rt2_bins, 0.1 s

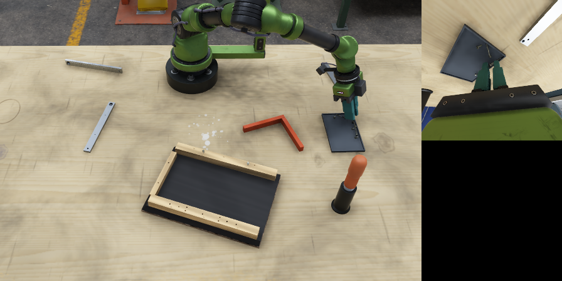R 204 476 35, 21 28 -94, -80 60 0, 12. Camera 1101 52 983, -64 1 -77, 1 100 0

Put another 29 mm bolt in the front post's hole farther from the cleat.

0 128 127 125 128 128 128 223
